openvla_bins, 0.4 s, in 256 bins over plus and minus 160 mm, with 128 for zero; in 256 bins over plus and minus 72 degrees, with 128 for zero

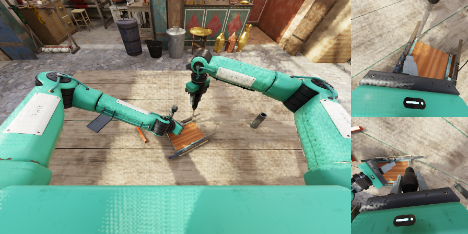R 104 -85 637, 2 62 78, 81 -46 36, 37. L 35 46 726, 50 3 86, 70 56 -43, 0. Base. Head 0 52. Camera 648, 0 -61 -79

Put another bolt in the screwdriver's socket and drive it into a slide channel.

126 131 132 128 128 128 65 128 128 128 128 128 128 0 128 128 128 128 128
